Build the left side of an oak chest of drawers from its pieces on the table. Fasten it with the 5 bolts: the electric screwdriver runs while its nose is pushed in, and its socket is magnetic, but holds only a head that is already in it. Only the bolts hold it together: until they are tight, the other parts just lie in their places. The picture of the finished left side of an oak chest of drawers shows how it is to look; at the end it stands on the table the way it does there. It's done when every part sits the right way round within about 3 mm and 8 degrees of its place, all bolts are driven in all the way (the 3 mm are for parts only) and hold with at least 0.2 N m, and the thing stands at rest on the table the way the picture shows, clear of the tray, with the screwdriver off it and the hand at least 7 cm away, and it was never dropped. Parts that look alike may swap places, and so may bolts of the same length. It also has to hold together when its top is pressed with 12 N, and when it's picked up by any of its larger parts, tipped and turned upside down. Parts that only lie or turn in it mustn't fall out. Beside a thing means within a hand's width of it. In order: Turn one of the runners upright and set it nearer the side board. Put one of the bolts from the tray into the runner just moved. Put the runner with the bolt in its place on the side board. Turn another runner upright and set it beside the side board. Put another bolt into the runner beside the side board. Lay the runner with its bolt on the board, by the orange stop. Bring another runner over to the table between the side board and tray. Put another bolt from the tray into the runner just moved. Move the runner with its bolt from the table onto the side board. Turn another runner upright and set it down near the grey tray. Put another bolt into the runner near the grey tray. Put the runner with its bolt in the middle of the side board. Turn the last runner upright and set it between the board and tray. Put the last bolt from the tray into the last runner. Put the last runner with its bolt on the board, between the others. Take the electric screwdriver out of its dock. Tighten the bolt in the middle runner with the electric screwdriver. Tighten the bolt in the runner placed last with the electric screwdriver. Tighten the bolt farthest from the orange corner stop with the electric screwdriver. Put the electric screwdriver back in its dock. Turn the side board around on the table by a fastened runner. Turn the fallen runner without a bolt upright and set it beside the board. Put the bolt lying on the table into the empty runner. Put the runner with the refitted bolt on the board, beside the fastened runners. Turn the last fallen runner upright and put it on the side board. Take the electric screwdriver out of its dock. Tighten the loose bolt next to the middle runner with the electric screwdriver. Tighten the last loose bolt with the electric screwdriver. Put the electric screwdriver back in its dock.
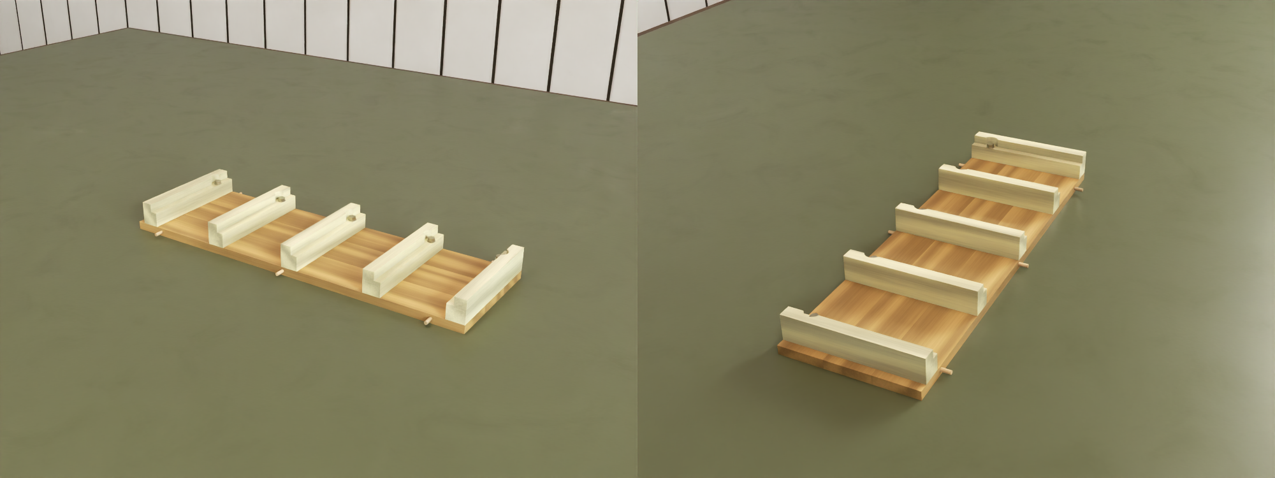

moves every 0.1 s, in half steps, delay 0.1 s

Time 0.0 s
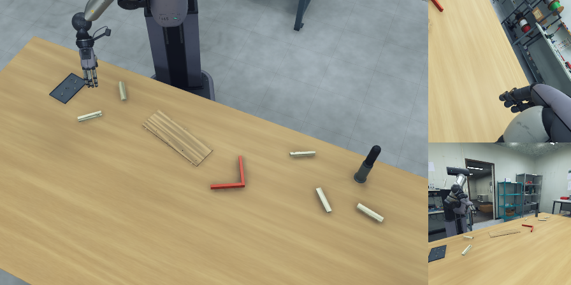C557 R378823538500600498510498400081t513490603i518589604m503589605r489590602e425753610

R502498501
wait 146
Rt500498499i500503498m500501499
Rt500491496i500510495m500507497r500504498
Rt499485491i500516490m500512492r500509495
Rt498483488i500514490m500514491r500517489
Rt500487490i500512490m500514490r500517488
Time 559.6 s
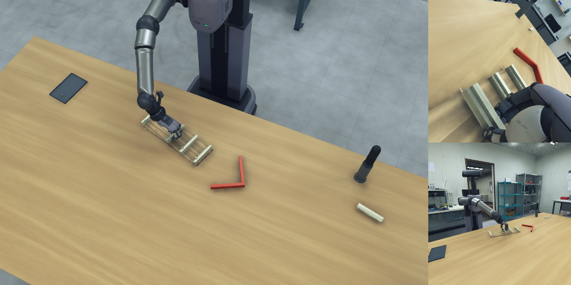C557 R451879506503600499588497453008t512529604i517551605m503549605r489546602e429806583

hold
hold
hold
hold
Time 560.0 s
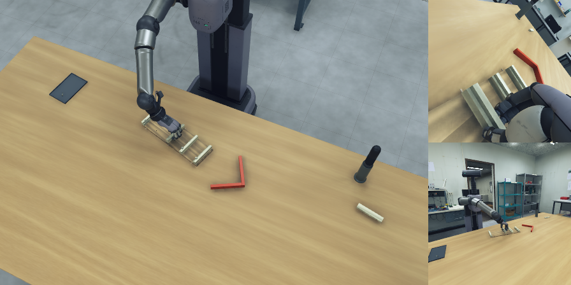C557 R451879506503600499588497453008t512529604i517551605m503549605r489546602e429806583

hold
hold
hold
hold
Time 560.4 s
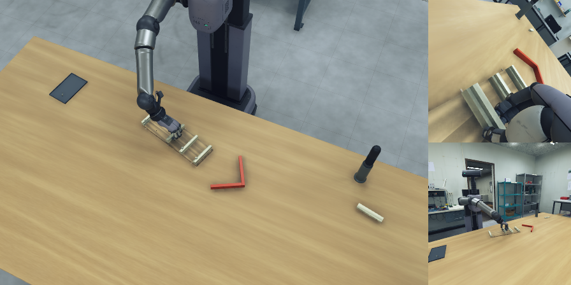C557 R451879506503600499588497453008t512529604i517551605m503549605r489546602e429806583

hold
hold
hold
hold
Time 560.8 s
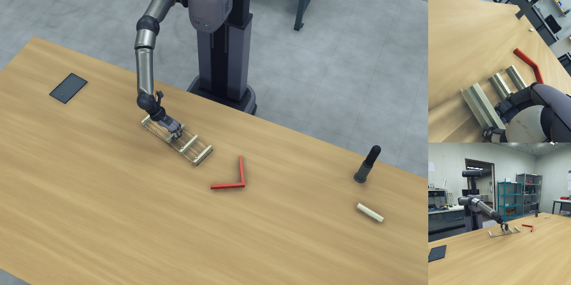C557 R451879506503600499588497453008t512529604i517551605m503549605r489546602e429806583

hold
R502500501
R500502503t499509498
R502506501
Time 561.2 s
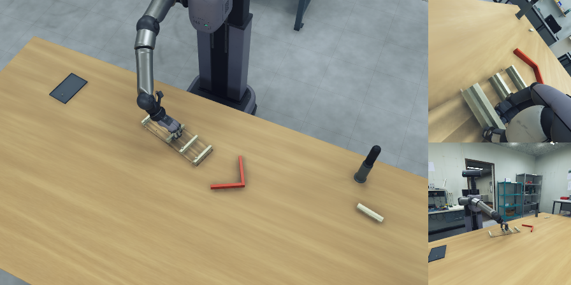C557 R451879506503600499588497453008t512529604i517551605m503549605r489546602e429806583

R502508501500498500500
R502508501t499509497
R502508501
R500508500
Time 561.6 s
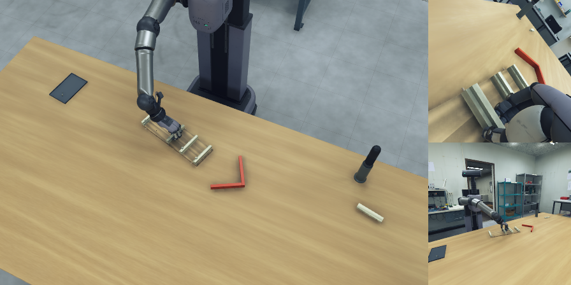C557 R451880506503600500589497454008t512529604i517551605m503549605r489546602e429808583

R500506500
R500504500
R503502500
Ri500494499m500496499
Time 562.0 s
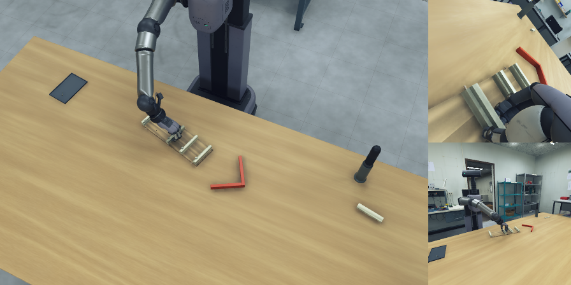C557 R451881506503600500589497454006t512531604i517550604m503548605r489546601e430809583

R504500498
hold
Rt500508497
R500500500i500496498m501498499
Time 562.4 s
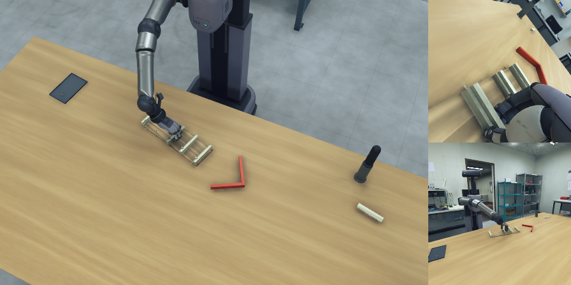C557 R451881505503600500589497454005t512530604i517549605m503547605r489545601e430809583

R499502502
hold
R498502503
Ri500495499
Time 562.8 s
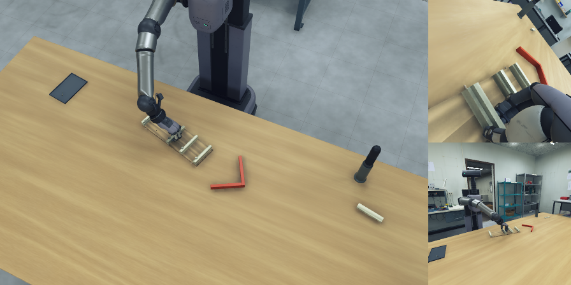C557 R451882505503600500589497454005t512531604i517550604m504547605r489545601e430809583

R500500503t500508498
hold
R502500501m500496498
Ri500494498
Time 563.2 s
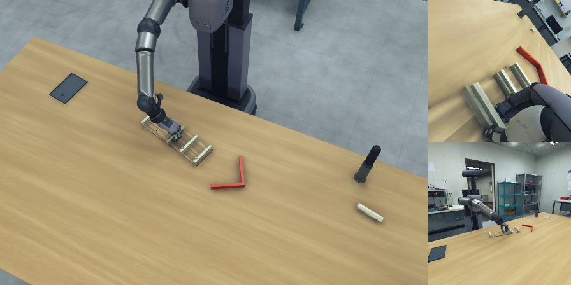C557 R451882506503600499589497454005t512531604i517549605m504548605r489545601e430809583

hold
Rt500508497
hold
hold
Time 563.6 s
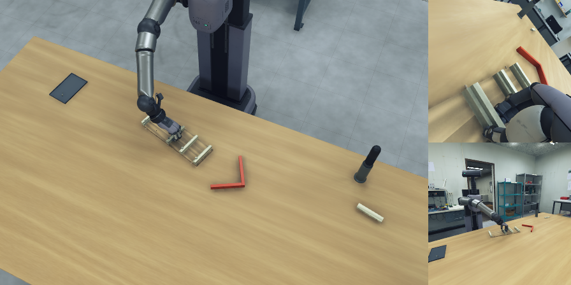C557 R451882506504600499589497454005t512531604i517549605m504548605r489545601e430809583

hold
hold
hold
hold
